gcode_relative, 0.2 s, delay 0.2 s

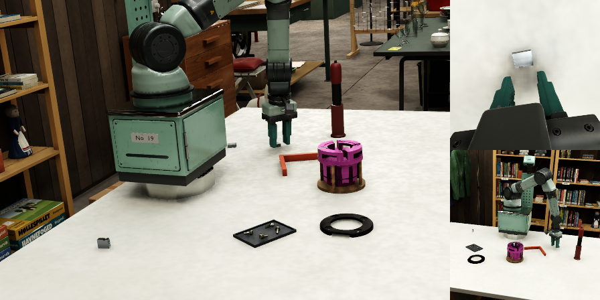R 161 360 26, -8 7 -99, 66 75 0, 36. Camera 847 -1475 603, -41 86 -29, 91 40 -8

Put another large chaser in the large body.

G91 G1 X-1.9 Y3.4 Z-3.5 A-0.1 B0.0 C0.3 S35.6
